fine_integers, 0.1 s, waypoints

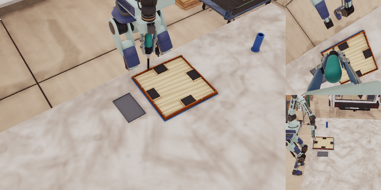R 355 -200 162, -1 0 -100, 28 96 0, 35. Base. Camera 1214 -797 1099, -53 34 -78, 56 83 -1
35452,-20040,16217,-4496,-30979,-50,3524,0,0,0

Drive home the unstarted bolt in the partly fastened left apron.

35367,-19977,16038,-4601,-30966,-81,49,0,54,0
